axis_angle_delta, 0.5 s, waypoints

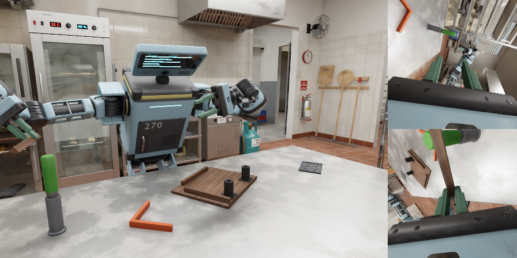R 458 -549 264, 11 61 -78, -15 -77 -62, 12. L 591 -38 333, -2 -96 -27, 0 -27 96, 41. Base. Camera 1322 -444 421, -87 45 -19, 46 89 -1

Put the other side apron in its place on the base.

right position: 3.2 17.6 6.8; rotation: 0.98 -0.14 0.14 27.8; gripper: 0.0
left position: 0.1 -1.1 -0.1; rotation: -0.78 0.21 0.59 1.0; gripper: 3.7
base: 0.0 0.0 0.0
